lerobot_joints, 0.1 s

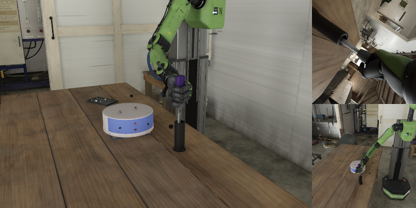R joints 15 45 56 1 -49, 590 -652 207, 50 -86 -10, 85 51 -12, 0, tips 35 63 103, 20 36 69, 5 36 69, -9 32 64. Torso joints 766. Base. Camera 1362 -1242 508, -79 53 -31, 56 83 -1
{"j1.pos": 15.3, "j2.pos": 44.6, "j3.pos": 55.9, "j4.pos": 1.2, "j5.pos": -48.7, "grip.pos": 0, "thumb_x.pos": 35.2, "thumb_y.pos": 63.0, "thumb_z.pos": 103.2, "index_x.pos": 19.8, "index_y.pos": 36.2, "index_z.pos": 68.7, "middle_x.pos": 5.5, "middle_y.pos": 35.6, "middle_z.pos": 69.0, "ring_x.pos": -9.4, "ring_y.pos": 32.2, "ring_z.pos": 64.5, "t1.pos": 765.8, "forward.pos": 0.0, "left.pos": 0.0, "turn_left.pos": 0.0}

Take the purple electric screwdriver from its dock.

{"j1.pos": 12.2, "j2.pos": 48.8, "j3.pos": 65.9, "j4.pos": -7.7, "j5.pos": -43.6, "grip.pos": 0, "thumb_x.pos": 34.4, "thumb_y.pos": 65.7, "thumb_z.pos": 101.6, "index_x.pos": 20.8, "index_y.pos": 45.2, "index_z.pos": 54.7, "middle_x.pos": 5.6, "middle_y.pos": 42.1, "middle_z.pos": 55.2, "ring_x.pos": -9.5, "ring_y.pos": 42.0, "ring_z.pos": 47.1, "t1.pos": 765.9, "forward.pos": 0.0, "left.pos": 0.0, "turn_left.pos": 0.0}
